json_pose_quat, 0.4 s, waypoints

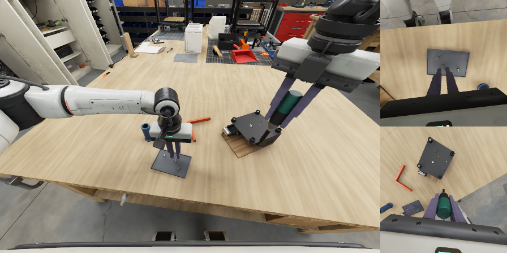R 387 -230 270, 1 0 -100, -74 -67 0, 30. L 408 59 44, -1 0 -100, 6 100 0, 14. Base. Head 0 48. Camera 149 0 503, 67 0 -74, 0 -100 0
{"right": {"position": [0.387, -0.230, 0.270], "rotation": [0.000, -0.914, 0.405, -0.003], "gripper": 0.030}, "left": {"position": [0.408, 0.059, 0.044], "rotation": [0.003, -0.028, -1.000, -0.001], "gripper": 0.014}, "base": [0.000, 0.000, 0.000], "head": [-0.002, 0.838]}

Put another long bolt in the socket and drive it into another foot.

{"right": {"gripper": 0.000}, "left": {"position": [0.409, 0.060, 0.038], "rotation": [0.005, -0.028, -1.000, -0.001]}}
